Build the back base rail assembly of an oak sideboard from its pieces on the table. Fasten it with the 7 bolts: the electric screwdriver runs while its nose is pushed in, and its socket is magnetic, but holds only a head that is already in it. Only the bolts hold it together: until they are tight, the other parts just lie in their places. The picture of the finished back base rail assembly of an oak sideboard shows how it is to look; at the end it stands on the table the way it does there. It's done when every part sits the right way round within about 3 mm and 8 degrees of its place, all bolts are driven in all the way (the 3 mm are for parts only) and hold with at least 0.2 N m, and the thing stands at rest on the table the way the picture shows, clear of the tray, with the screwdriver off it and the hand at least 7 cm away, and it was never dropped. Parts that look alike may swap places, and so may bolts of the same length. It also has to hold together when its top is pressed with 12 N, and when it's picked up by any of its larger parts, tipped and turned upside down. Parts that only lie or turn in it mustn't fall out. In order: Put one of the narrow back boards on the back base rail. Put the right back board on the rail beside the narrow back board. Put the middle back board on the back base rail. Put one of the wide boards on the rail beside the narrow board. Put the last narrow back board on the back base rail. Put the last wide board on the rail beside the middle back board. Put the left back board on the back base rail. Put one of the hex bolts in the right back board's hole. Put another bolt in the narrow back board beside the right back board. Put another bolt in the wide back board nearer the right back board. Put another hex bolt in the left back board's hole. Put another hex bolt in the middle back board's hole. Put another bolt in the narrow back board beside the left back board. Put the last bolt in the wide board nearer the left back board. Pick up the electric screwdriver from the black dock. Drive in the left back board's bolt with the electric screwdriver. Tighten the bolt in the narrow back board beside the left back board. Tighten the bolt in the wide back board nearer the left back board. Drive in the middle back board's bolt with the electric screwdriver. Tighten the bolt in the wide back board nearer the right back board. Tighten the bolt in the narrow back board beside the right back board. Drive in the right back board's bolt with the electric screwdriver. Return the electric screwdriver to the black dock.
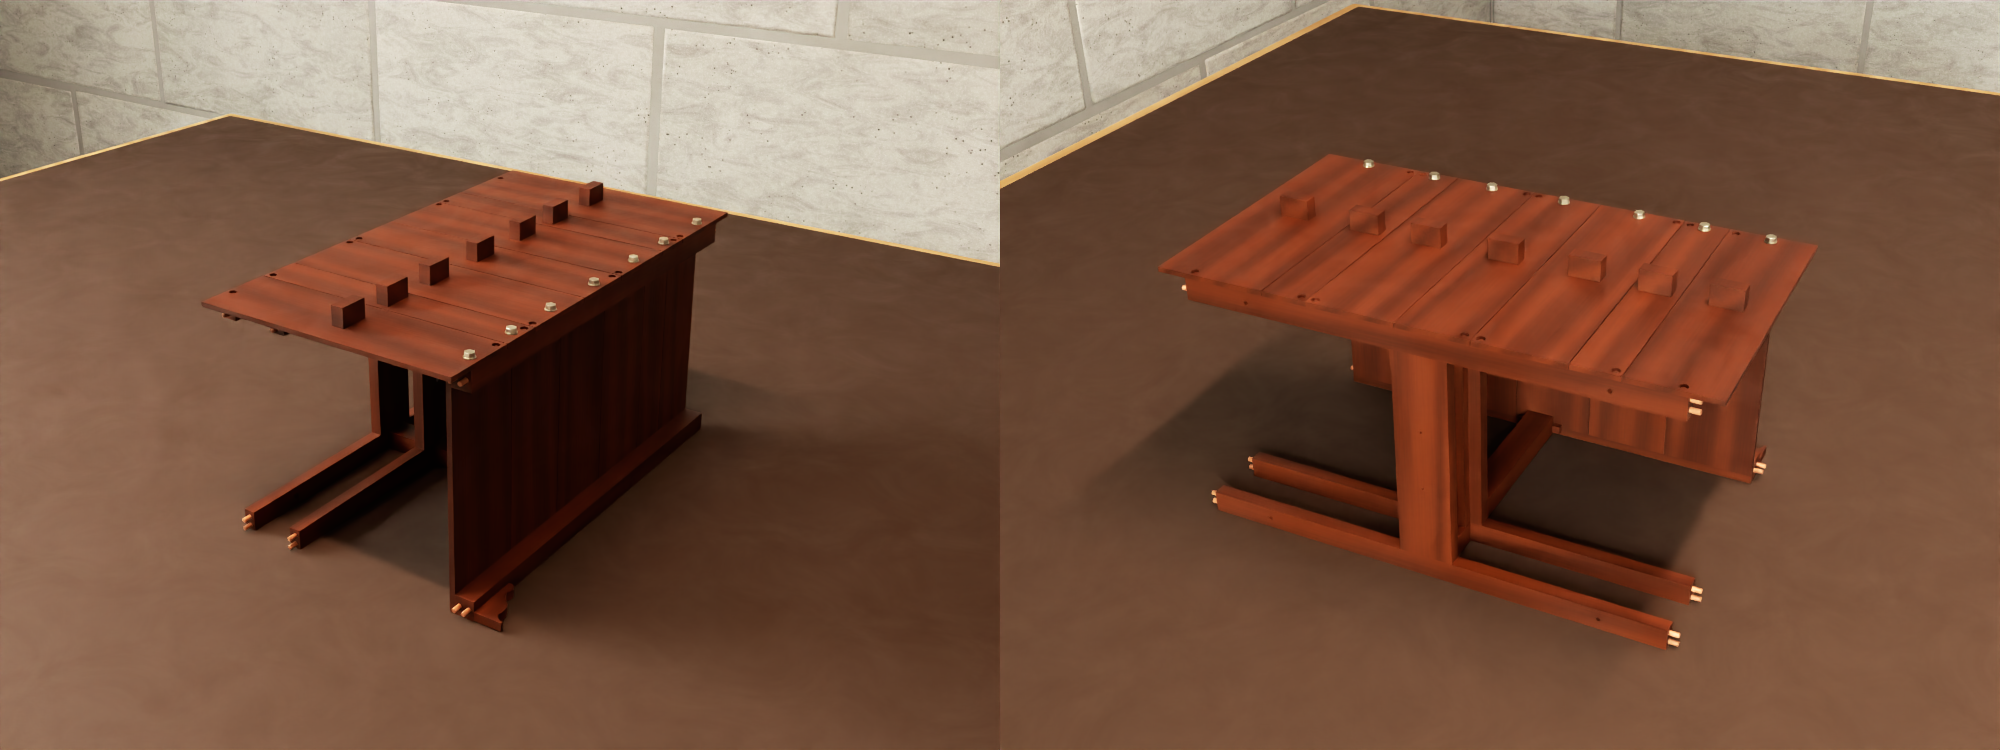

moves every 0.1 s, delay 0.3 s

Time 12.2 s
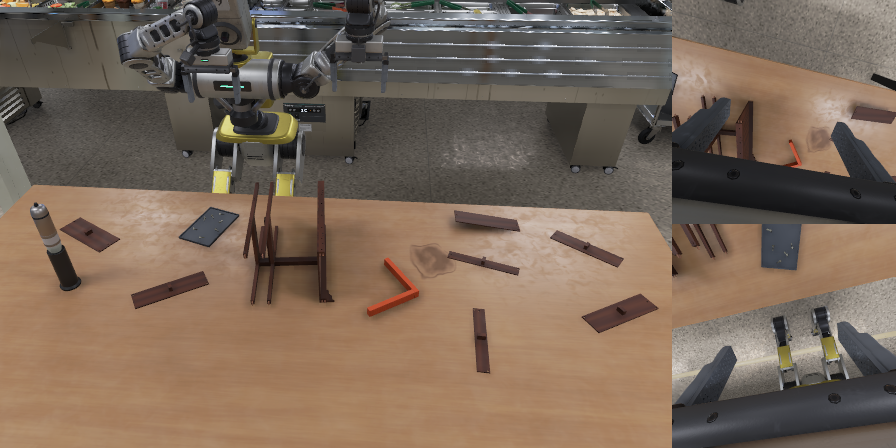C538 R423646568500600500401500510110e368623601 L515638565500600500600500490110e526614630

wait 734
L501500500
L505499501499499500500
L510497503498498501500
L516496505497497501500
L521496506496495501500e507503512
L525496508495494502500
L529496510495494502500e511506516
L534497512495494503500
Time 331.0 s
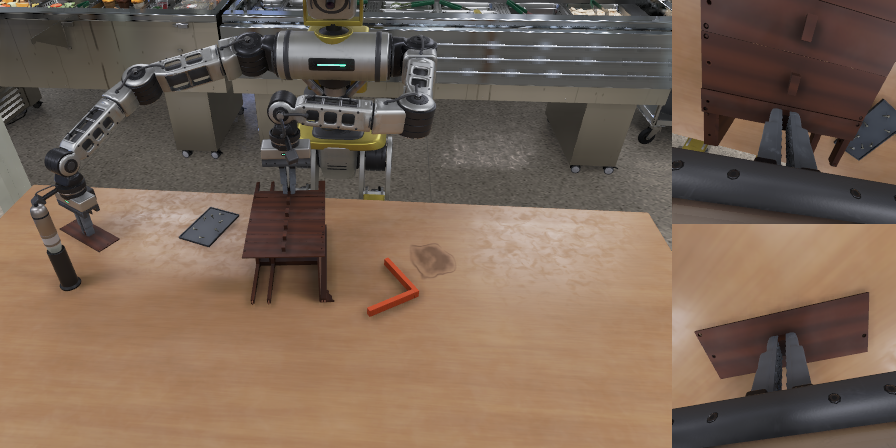C538 R334721529500600500418500557007e373640584 L472682517500600499400500499007e544633519

L500499500
hold
L499500500
L500501500
L500502500
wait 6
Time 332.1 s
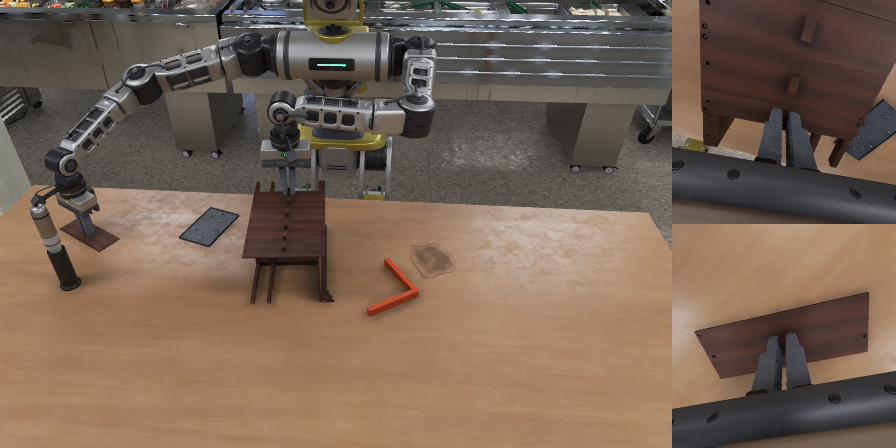C538 R334721529500600500418500557007e373640584 L472682517500600500400500499007e544633519

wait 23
L500501500
L500499499501500500500
L499498499502500500500
L499497499
L500498499
L500499499501500501500
L500501499
L500503499500500500500
hold
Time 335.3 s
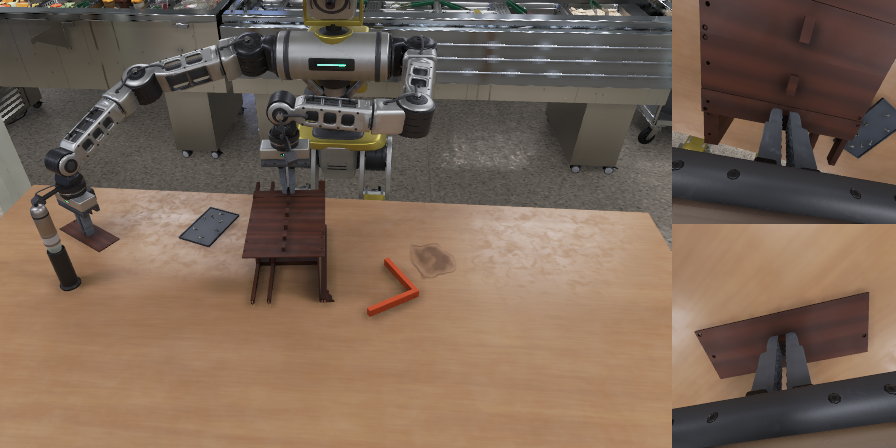C538 R334721529500600500418500557007e373640584 L472681517500600502400500499007e544633519

hold
hold
hold
hold
hold
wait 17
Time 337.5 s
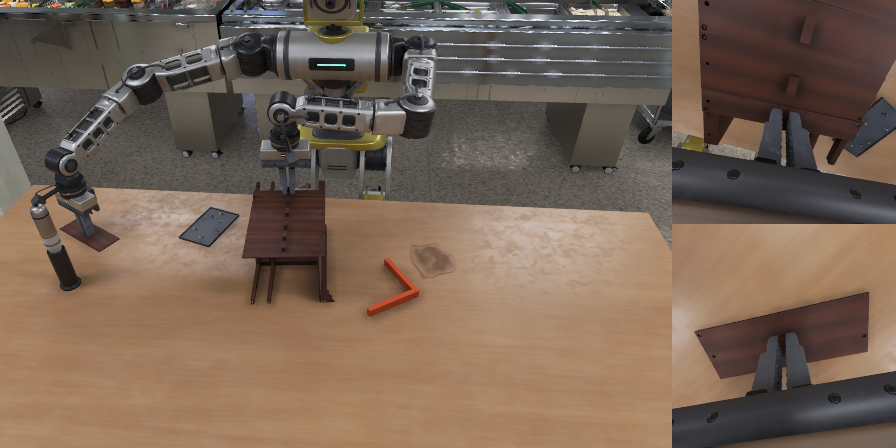C538 R334721529500600500418500557007e373640584 L472681517499600502400499499007e544634519

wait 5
L500502499500501498500
L500501500500502497500
L500501500500501497500
L500501501
L500502501
L499503500
L499503500
hold
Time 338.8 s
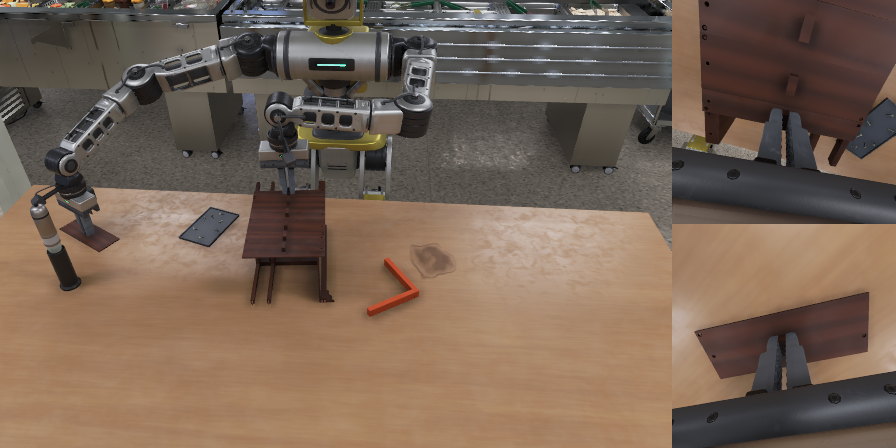C538 R334721529500600500418500557007e373640584 L472682517502600502400502500007e543633519

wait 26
L499502500
L499500500499501499500
L499499499
L499498499
L499498499499500500500
L499500499
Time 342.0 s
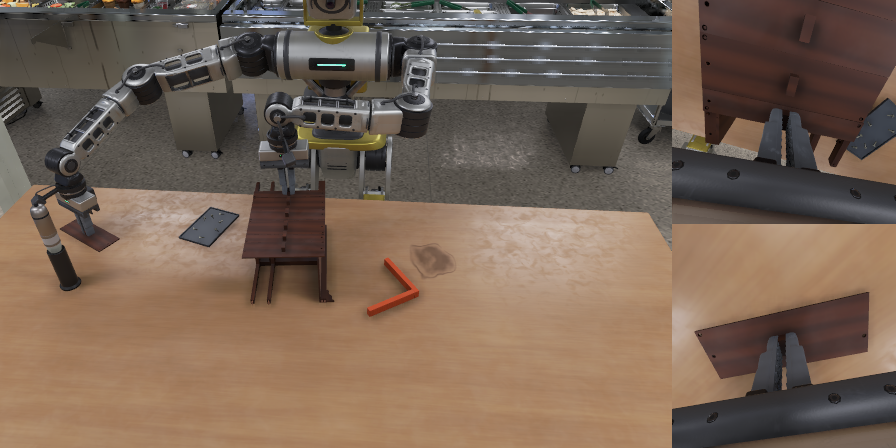C538 R334721529500600500418500557007e373640584 L472682517503600502400503500007e542633519

L500502500
L500503500
hold
hold
hold
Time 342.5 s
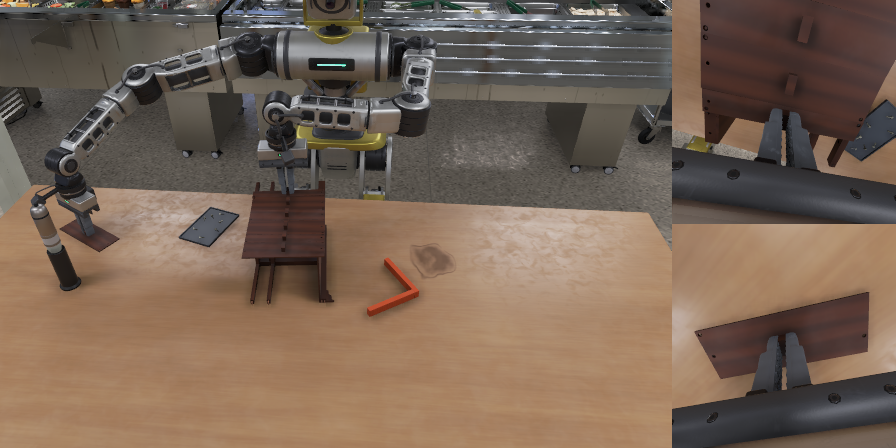C538 R334721529500600500418500557007e373640584 L472681517503600501400503499007e542633519

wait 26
L501500500
L501499500
hold
L500499499
L499500499
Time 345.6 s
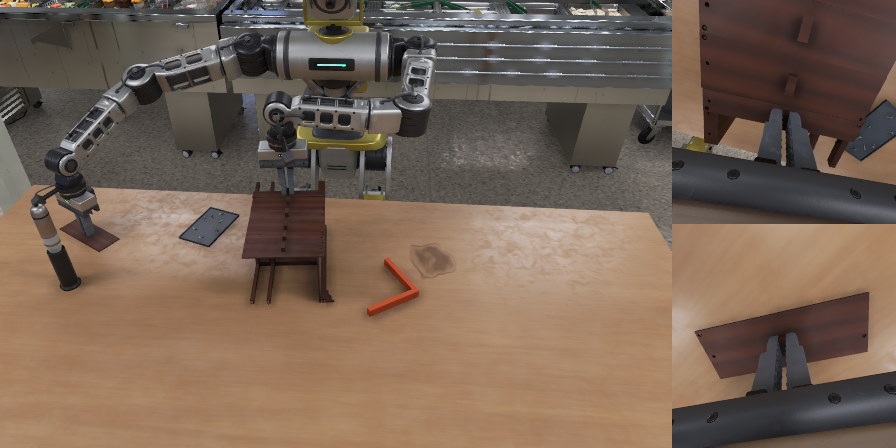C538 R334721529500600500418500557007e373640584 L472681517503600501400503500007e542633519

L499501499
hold
hold
hold
hold
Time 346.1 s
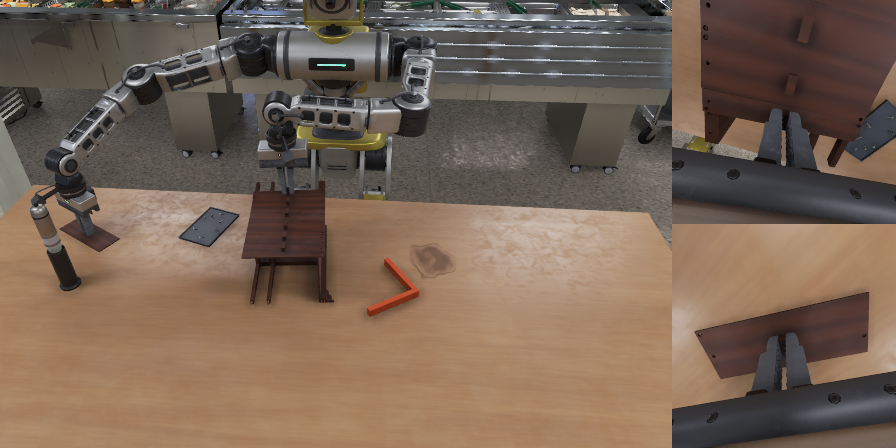C538 R334721529500600500418500557007e373640584 L472681517503600501400503499007e542633519

hold
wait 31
L501500499500500501500
L501499499
L502498499500500501500
hold
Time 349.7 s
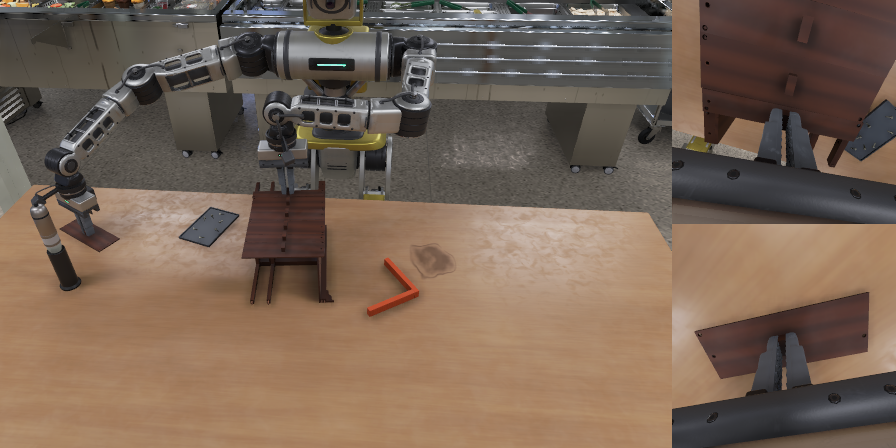C538 R334721529500600500418500557007e373640584 L472681517503600501400503499007e542633519

L501501499
L500502500
L500502500
hold
hold
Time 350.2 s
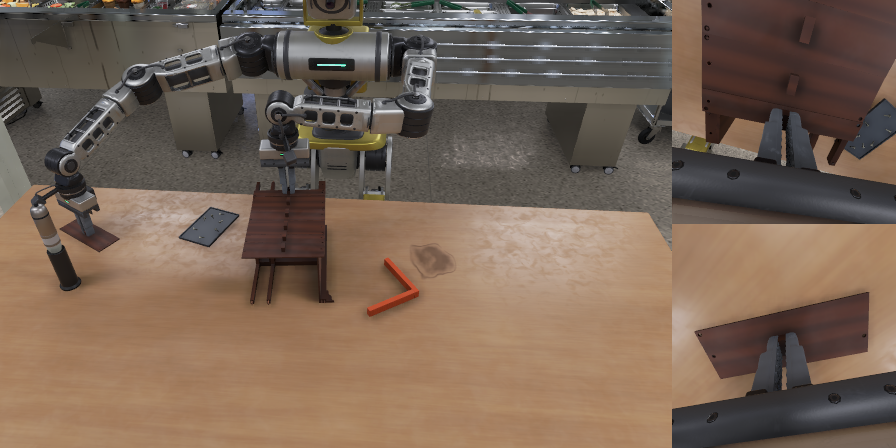C538 R334721529500600500418500557007e373640584 L472681517501600502400501499007e543633519

hold
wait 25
L500499499
L500498499499500500500
hold
hold
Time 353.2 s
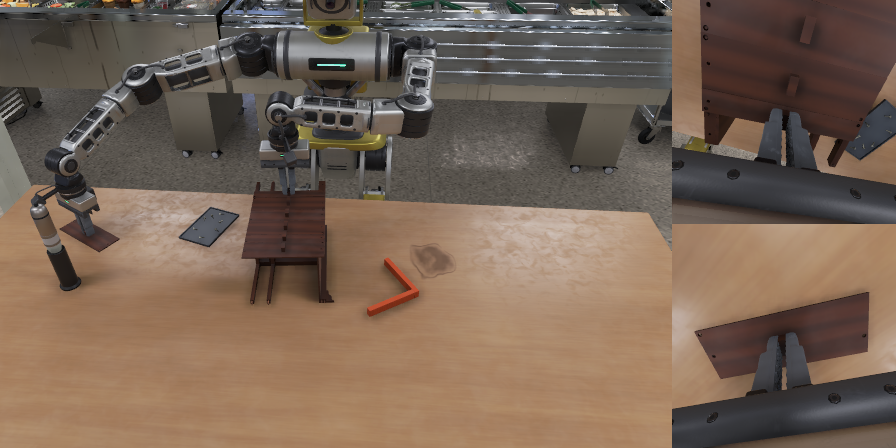C538 R334721529500600500418500557007e373640584 L472681517501600501400501499007e543633519

L500501499
L500502499
hold
hold
hold
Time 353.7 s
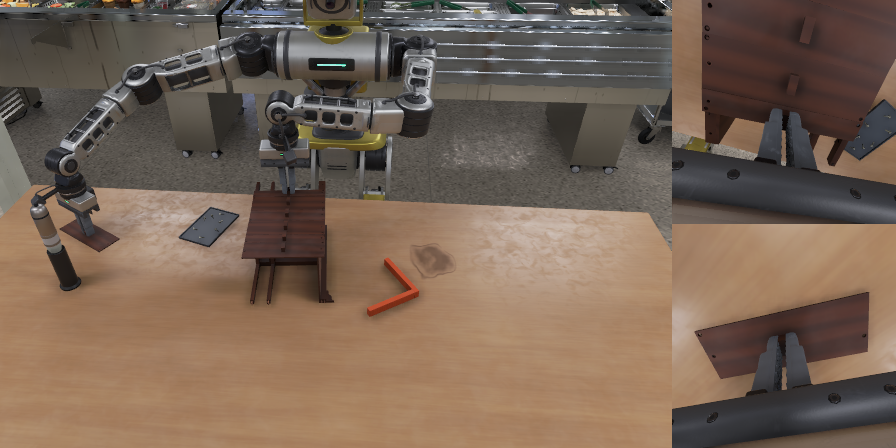C538 R334721529500600500418500557007e373640584 L472681517501600501400501499007e543633519

hold
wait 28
L500498499
L499497499
L499499500
L500501500
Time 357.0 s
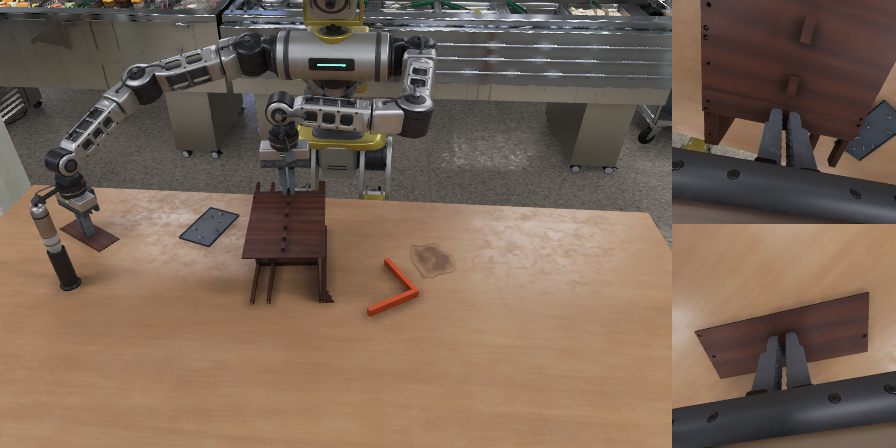C538 R334721529500600500418500557007e373640584 L472681517501600501400501499007e543633519

L500502500
L500502500
hold
L500501500
hold
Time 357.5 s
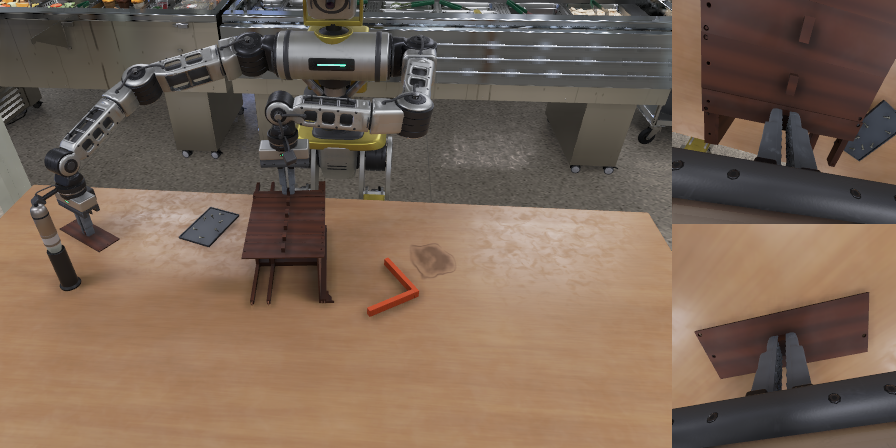C538 R334721529500600500418500557007e373640584 L472681516501600501400501499007e543633519

hold
hold
hold
hold
hold
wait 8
